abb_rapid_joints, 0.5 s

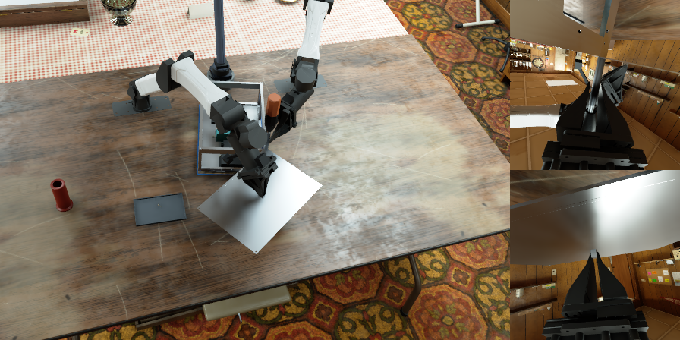R joints 24 47 46 41 83 -8, 609 -42 897, 61 40 -68, -56 83 -2, 7. L joints 26 1 125 -19 62 -8, 443 29 928, 55 -79 -25, 82 57 0, 17. Camera 1401 -410 2071, -58 25 -78, 29 95 9
T_ROB_R: MoveAbsJ [23.9,46.7,45.5,41.3,83.3,-7.9], vmax, fine, tool0;
T_ROB_R: g_MoveTo 7.2;
T_ROB_L: MoveAbsJ [26.2,0.7,124.9,-19.1,62.2,-7.8], vmax, fine, tool0;
T_ROB_L: g_MoveTo 17.4;

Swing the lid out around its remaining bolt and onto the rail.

T_ROB_R: g_MoveTo 0.0;
T_ROB_L: MoveAbsJ [20.2,7.4,115.2,-8.6,40.0,-19.1], vmax, fine, tool0;
